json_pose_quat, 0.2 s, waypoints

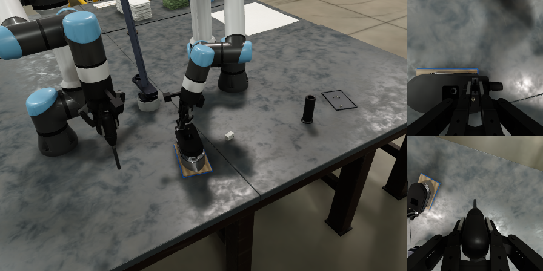R 500 -280 317, 0 -1 -100, 26 -97 1, 35. L 336 9 106, -9 -33 -94, -97 26 0, 12. Camera 1306 -400 865, -70 36 -62, 49 87 -5
{"right": {"position": [0.500, -0.280, 0.317], "rotation": [0.006, 0.991, 0.130, -0.002], "gripper": 0.035}, "left": {"position": [0.336, 0.009, 0.106], "rotation": [0.139, 0.600, -0.781, 0.108], "gripper": 0.012}}

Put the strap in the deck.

{"right": {"position": [0.500, -0.280, 0.318], "rotation": [0.007, 0.991, 0.130, 0.000], "gripper": 0.000}, "left": {"position": [0.336, 0.009, 0.102], "gripper": 0.000}}
